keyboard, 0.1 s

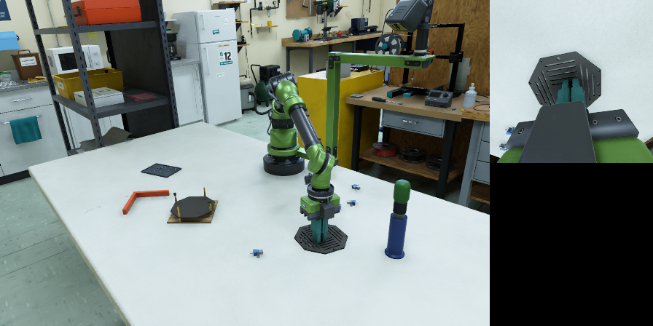R 170 573 824, 0 100 1, -94 0 -35, 7. Camera 590, -2 38 92, 100 6 0

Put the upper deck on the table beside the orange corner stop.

> r4 x7
